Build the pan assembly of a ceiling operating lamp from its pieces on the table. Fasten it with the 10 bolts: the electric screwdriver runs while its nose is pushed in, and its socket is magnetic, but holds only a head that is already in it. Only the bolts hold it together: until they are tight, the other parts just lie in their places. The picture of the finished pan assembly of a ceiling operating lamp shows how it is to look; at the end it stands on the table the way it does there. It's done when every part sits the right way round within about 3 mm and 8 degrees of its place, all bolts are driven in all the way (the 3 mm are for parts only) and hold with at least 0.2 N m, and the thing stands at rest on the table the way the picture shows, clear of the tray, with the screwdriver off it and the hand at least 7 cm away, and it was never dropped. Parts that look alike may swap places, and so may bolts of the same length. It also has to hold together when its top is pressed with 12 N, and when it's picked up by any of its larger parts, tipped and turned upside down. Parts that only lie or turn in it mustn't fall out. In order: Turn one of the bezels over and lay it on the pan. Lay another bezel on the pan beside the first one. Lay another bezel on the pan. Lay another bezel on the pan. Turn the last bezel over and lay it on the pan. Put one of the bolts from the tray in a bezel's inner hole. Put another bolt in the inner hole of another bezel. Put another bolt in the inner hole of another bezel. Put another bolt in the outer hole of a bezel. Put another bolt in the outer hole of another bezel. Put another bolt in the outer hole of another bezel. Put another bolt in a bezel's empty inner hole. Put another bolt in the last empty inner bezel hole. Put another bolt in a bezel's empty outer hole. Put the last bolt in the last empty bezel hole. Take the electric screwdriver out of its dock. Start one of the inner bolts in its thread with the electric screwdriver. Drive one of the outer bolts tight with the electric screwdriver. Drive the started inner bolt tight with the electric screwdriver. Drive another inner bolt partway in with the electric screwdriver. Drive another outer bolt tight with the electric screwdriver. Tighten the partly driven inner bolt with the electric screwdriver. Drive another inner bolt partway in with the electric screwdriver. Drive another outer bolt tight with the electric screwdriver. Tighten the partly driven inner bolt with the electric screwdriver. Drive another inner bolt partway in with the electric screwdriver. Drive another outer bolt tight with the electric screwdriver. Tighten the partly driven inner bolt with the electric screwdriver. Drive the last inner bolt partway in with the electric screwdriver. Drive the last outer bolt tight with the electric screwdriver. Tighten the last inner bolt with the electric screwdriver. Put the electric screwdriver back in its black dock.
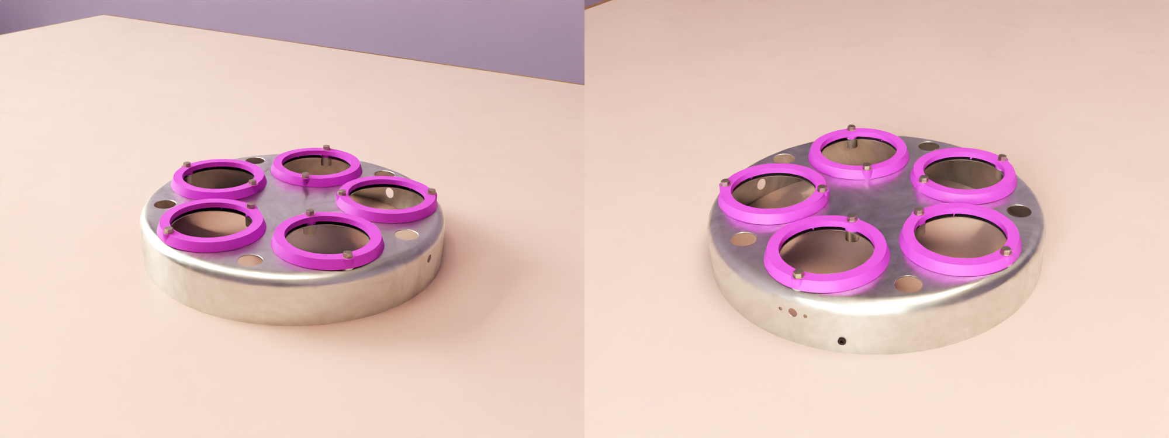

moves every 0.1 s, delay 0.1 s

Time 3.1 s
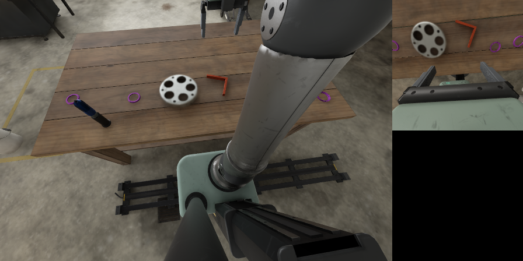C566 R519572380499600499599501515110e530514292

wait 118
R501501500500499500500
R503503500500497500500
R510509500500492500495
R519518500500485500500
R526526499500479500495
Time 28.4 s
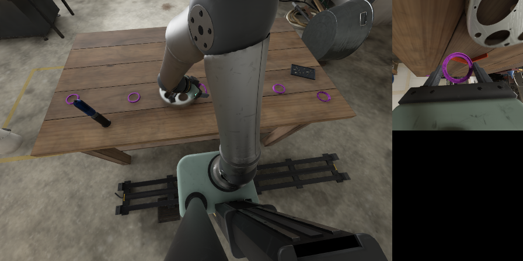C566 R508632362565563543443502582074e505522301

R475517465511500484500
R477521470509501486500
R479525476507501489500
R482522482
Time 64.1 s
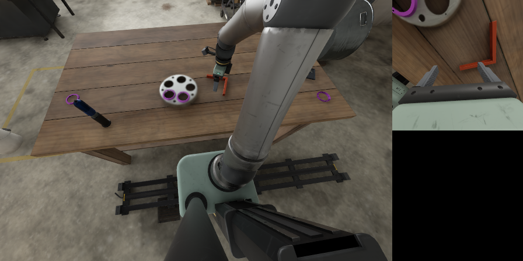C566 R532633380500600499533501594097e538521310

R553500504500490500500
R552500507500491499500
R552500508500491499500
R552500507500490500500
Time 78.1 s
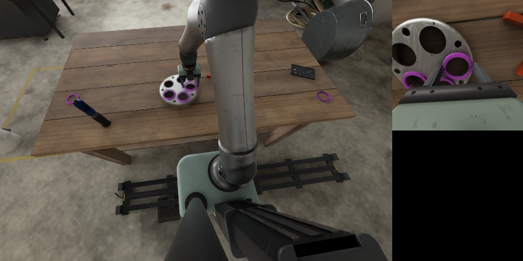C566 R489646387499600499599501514074e513530322

R500504499
hold
R500504499
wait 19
R501504499
hold
hold
hold
hold
hold
hold
hold
hold
hold
hold
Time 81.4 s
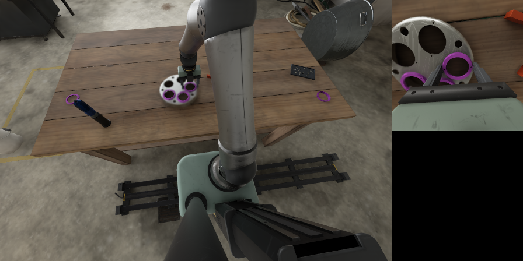C566 R489647387499600500599501514074e513530322

hold
hold
hold
hold
hold
hold
hold
hold
hold
hold
R502504499
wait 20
R502504499499500500512
hold
hold
hold
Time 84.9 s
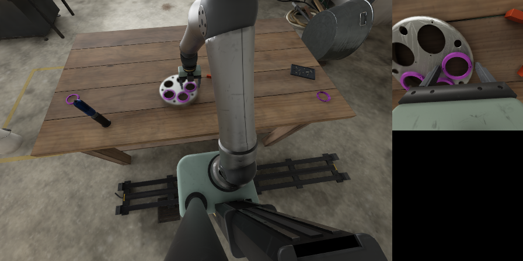C566 R489647386498600499599502514086e514530322

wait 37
R500501500
R501496500
R501489501
R500478501
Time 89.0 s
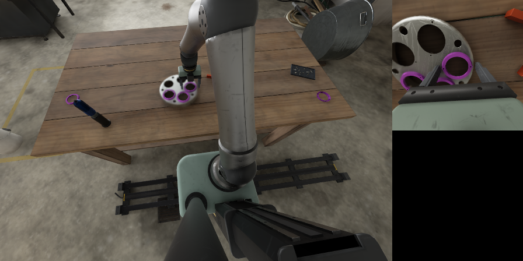C566 R490646386498600499599502514086e514530322

R499471500
R499471499
R499476499
R500483500
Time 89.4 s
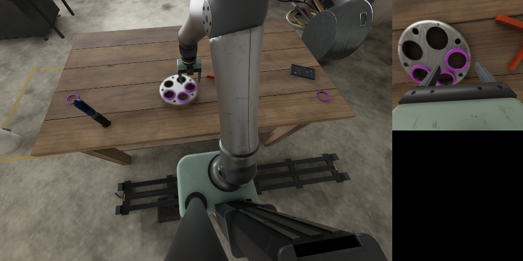C566 R489634386499600499599501514086e516525316

R501491500
R501497500
hold
hold
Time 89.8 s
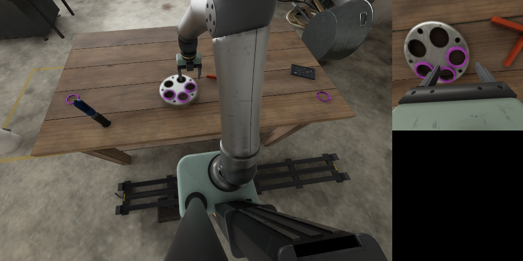C566 R490630386499600499599501514086e516525315

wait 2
B500501500
B500507500
B500516500
R499500500 B500526500
B500534500
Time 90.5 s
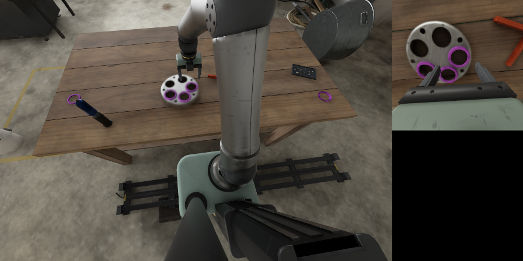C566 R489630386499600499599501514086e515525314

B500542500
B500549500
B500555501
B500560501
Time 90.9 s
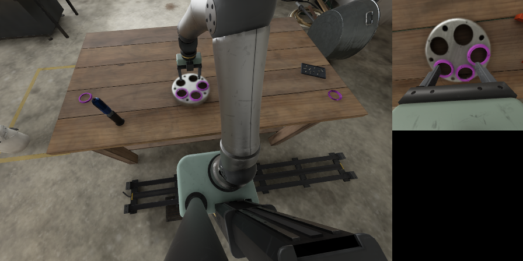C566 R489630386499600499599501514086e513525314

B500564500
B500567500
B500568500
B500568500
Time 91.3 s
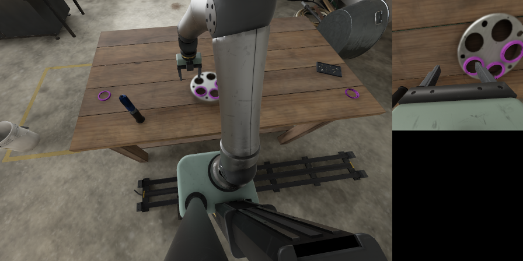C566 R489630386499600499599501514086e516525315

B500567500
B500564501
B500560501
B500556500
